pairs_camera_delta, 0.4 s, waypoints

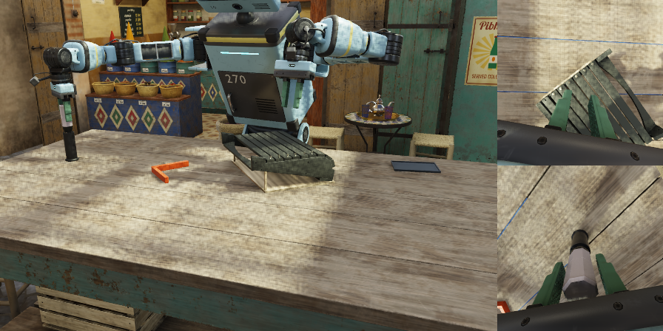R -654 -175 1605, 1 95 32, -62 -25 75, 47. L 122 -181 1307, -12 99 9, -86 -15 48, 26. Base. Camera 498, -1 -95 -32

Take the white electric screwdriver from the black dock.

R: position x=+0 y=-3 z=-1 grip=-47 | L: position x=+0 y=+0 z=+0 | base forward=+0 left=+0 turn_left=+0.0
